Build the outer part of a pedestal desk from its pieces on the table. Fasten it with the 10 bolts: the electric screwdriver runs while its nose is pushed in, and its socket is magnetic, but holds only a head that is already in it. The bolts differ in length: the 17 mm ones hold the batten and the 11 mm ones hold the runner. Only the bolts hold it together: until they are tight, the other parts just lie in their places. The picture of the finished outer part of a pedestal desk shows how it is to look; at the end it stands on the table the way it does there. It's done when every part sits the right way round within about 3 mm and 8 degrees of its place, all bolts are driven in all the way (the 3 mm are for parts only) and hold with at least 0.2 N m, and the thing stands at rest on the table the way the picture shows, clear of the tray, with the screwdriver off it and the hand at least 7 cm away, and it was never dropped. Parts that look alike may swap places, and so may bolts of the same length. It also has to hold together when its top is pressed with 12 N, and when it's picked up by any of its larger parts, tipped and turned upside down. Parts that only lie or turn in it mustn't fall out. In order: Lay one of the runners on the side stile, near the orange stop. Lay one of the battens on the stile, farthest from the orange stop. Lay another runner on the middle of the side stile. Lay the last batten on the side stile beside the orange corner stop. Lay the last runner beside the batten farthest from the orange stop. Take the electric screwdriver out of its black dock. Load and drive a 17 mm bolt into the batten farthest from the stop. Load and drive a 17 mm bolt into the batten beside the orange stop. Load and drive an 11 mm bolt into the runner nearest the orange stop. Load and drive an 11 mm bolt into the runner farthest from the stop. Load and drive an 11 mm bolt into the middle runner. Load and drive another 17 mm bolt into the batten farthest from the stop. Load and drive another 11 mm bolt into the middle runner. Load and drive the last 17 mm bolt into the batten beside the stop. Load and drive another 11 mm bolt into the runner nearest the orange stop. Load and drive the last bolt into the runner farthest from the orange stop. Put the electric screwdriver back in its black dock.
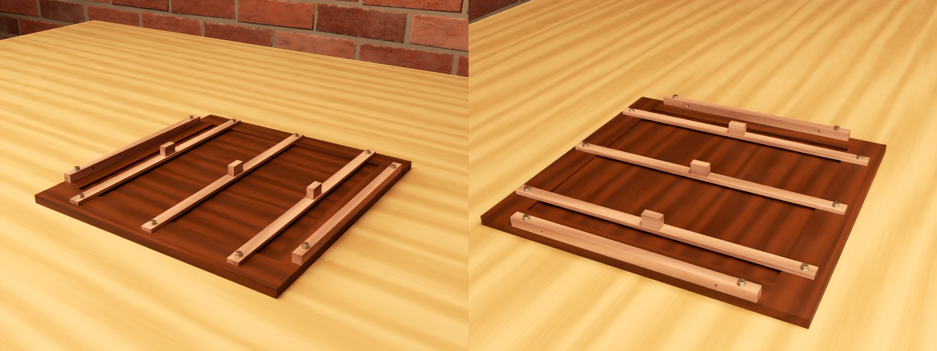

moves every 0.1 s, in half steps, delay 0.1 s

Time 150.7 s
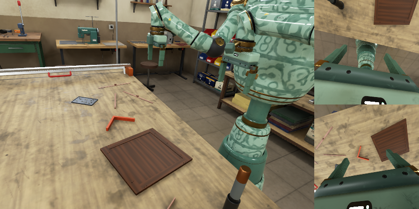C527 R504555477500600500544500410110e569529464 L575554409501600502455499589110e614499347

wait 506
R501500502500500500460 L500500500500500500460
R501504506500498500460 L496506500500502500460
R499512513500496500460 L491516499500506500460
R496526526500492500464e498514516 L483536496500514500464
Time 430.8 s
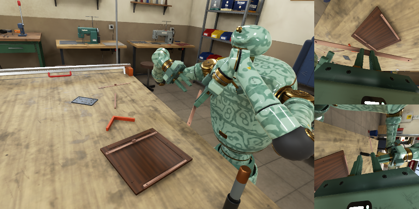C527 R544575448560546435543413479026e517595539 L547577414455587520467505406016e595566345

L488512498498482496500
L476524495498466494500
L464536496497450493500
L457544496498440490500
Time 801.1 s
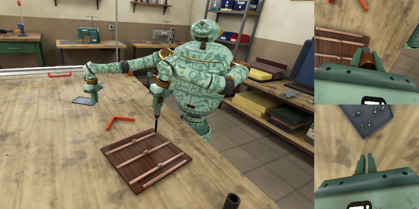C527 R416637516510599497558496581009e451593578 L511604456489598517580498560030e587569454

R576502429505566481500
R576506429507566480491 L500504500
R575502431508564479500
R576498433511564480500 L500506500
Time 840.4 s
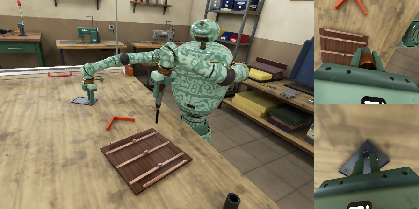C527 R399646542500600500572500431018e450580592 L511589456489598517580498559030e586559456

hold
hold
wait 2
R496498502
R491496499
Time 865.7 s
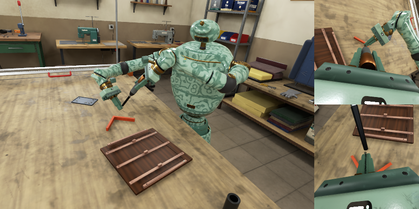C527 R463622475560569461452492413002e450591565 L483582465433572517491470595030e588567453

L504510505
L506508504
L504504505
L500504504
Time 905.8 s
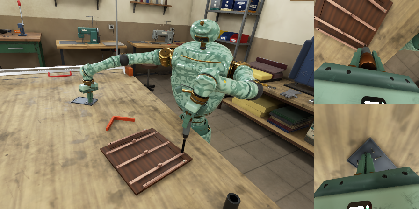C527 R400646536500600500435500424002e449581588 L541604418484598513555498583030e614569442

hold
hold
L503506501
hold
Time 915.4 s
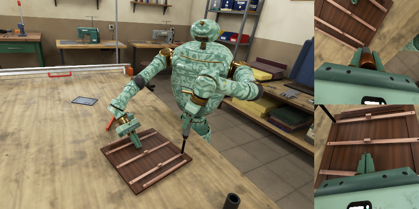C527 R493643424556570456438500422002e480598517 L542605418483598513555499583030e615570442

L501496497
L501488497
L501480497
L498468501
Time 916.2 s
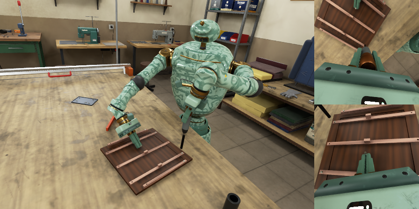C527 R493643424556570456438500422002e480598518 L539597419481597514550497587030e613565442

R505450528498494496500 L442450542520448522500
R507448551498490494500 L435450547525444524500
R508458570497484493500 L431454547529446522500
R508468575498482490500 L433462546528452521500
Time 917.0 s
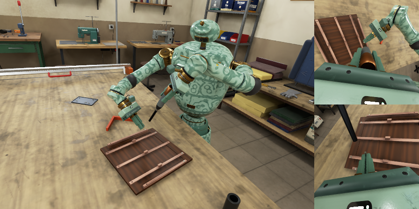C527 R495629445567565463450502414002e467603536 L513582435444581519489470595030e611563443

R502492525498494496500 L485510511
R502496514 L494508507501498502500
L501502502
hold
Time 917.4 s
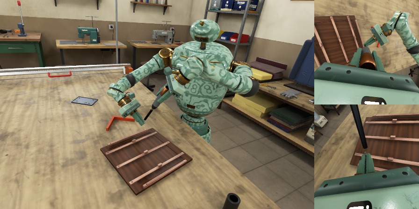C527 R495628450569563464453502412002e464604540 L510584437442579519486467593030e609565443

hold
hold
L501498502
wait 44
L502500504
L502508506
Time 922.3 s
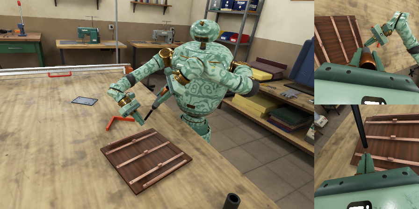C527 R495628450569563465453502412002e464604540 L510585437442579519486467593030e609565443

L503514507
L506514508
L507510506
L507508506
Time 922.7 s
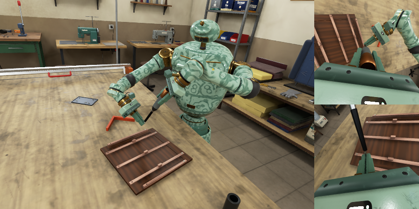C527 R495628450569563465453502412002e464604540 L511588438442579519486467593030e611567443

L503506503
L497504499
L496502500
L499500507
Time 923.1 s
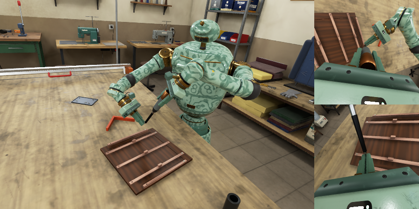C527 R495628450569563465453502412002e464604540 L511590439442579519486467593030e611568443

L502498510
L499498503
L496498495
L499498503
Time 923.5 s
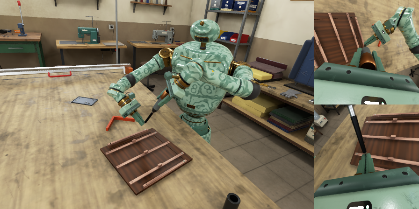C527 R495628450569563465453502412002e464604540 L511590439442579519486467593030e611568443

L504498509
L501496502
L497498497
L497498503
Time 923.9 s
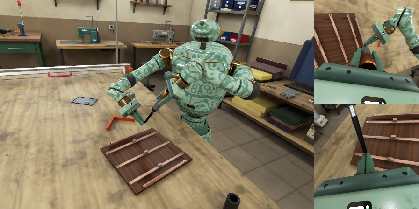C527 R496628450569563465453502412002e464604540 L511589439442579519486467593030e611568443

L502498510
L499498503
L496498495499508503500
L496500502489530509500
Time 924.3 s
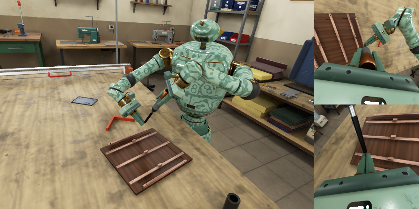C527 R495628450569563465453502412002e464604540 L510589439442579519486467593030e610568443

L501500508478550516500
L503498507471564519500
L502498504469572520500
L501498506467572520500
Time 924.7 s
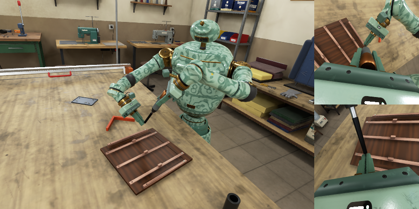C527 R496628450569563465453502412001e464604540 L511590440443577527521482596030e608572444

L501498508467572520500
L503498507467572520500
L503498503473560518500
L503498501492520506500
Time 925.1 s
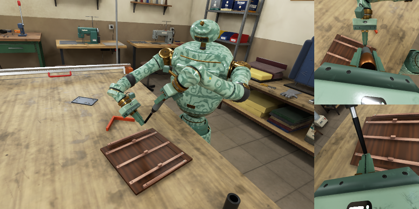C527 R495628450569563465453502412002e464604540 L511590441449578538569510571030e602574446

L501496502506486498500
L503496501
L503496501502496499500
hold
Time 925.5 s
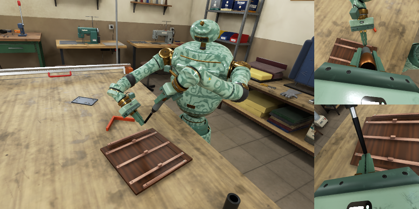C527 R495628450569563465453502412002e464604540 L511590441450577538572513568030e602574446

hold
hold
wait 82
R501498502500500500514
R501498502500500500510
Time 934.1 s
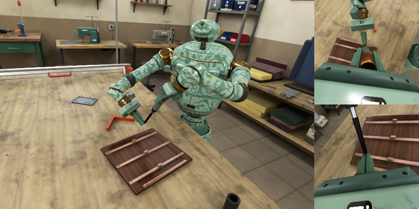C527 R495628450569563465453502412002e464604540 L511590441450578538572513568030e602574446

hold
hold
R499498503 L503494501
R490492507 L508486499
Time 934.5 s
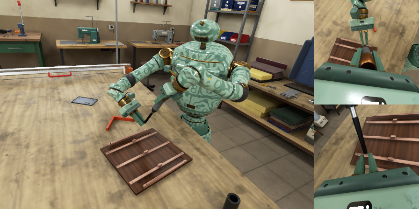C527 R495628450569563465453502412012e464604540 L511590441450578538572513568030e602574446

R478486516499498503500 L519484494496500495500
R462484529495494509500 L537494491484504478500
R448486542491488515500 L552508489476510464500
R433494552490482522500 L551524493473512457500
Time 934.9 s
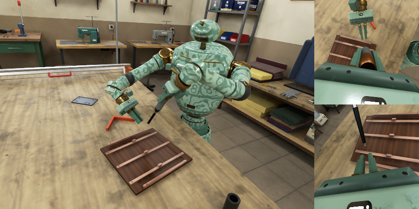C527 R491626453568564465455500411012e462602543 L516588439456583535573511567030e603570446

R425500560488476527500 L544538496474510459500
R425504564488474529500 L529540496478508468500
R426510566489474531500 L516534497486506478500
R422512568491472530500 L509522501
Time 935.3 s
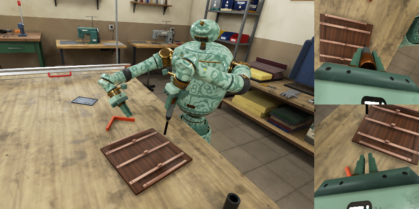C527 R475626466560574469471484406012e456598552 L524596438484597520580500560030e600565447

R422512568492470527500 L504514500
R424512567492470527500
R424512567492470527500e491494536
R423510565494470527500
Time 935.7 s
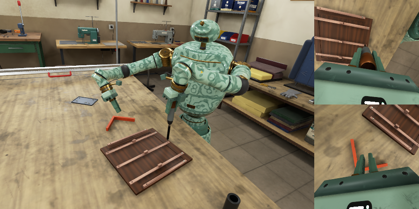C527 R457629480549583475496473404012e452595561 L525600438489598518581498559030e599566447

R423510563496470526500 L501498502497500499500
R425512564496468526500
R426514566498468525500 L501496502500500500500
R425510564498468525500
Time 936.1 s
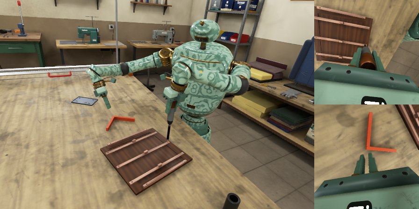C527 R440632494537591481524470408012e451593569 L525600438489598517581498559030e599566447

R423506565499466524500
R422504568501466523500
R421506570501466523500
R425508569503466523500e501502517
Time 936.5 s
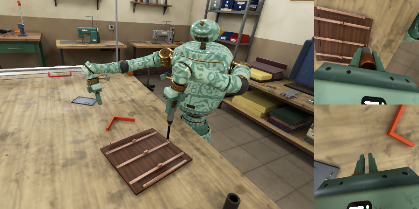C527 R423633508525596487551476418012e450591574 L525600438489598518581498559030e599566447

R426508566503466523500
R427508564505466522500
R431506562507468521500
R439510556505472517500
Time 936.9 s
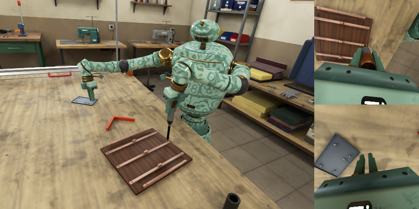C527 R406635523511599494574487434012e450591577 L525600438489598518581498559030e599566447

R450514547506476515500
R464518533505482511500
R476518519503490507500
R489518509502496504500
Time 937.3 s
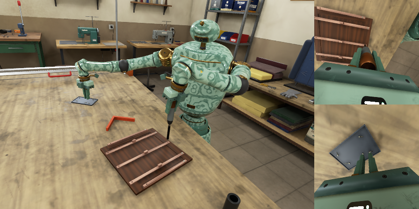C527 R395639533502600499586498449012e450591579 L525600438489598518581498559030e599566447

R497514503
hold
hold
hold
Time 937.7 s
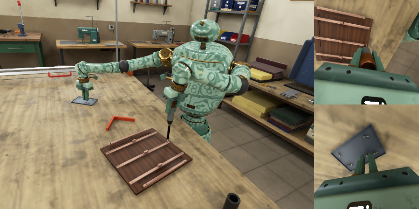C527 R393642534501600500587500450012e450592578 L525600438489598518581498559030e599566447

hold
hold
hold
hold
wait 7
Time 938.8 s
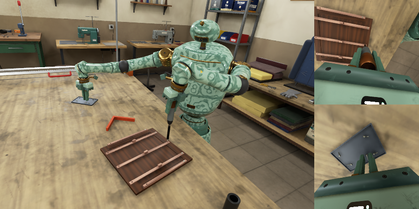C527 R393642534500600500587500450012e450592578 L525600438489598518581498559030e599566447

hold
hold
hold
hold
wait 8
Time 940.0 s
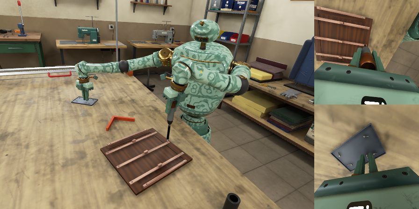C527 R393642534500600500587500450012e450592578 L525600438489598518581498559030e599566447

hold
hold
hold
hold
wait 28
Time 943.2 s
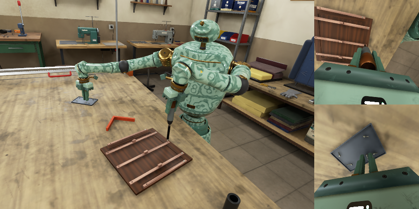C527 R393642534500600500587500450012e450592578 L525600438489598518581498559030e599566447

hold
hold
hold
hold
hold
